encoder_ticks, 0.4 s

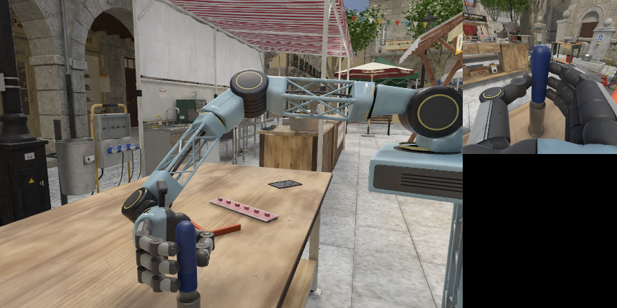R joints -14 81 47 79 37 73 -42, 390 650 922, -86 51 0, 51 86 0, 25, tips 0 -26 175, 30 23 178, 0 23 178, -30 22 178. Torso joints 511. Base. Camera 82 1012 1177, 51 -84 -16, -86 -52 0
1886,2966,2577,2946,2463,2884,1574,25,0,-26,175,30,23,178,0,23,178,-30,22,178,511,0,0,2048

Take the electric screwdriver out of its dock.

1894,2934,2592,2966,2473,2880,1591,11,0,-1,164,30,8,173,0,10,173,-30,8,173,511,0,0,2048
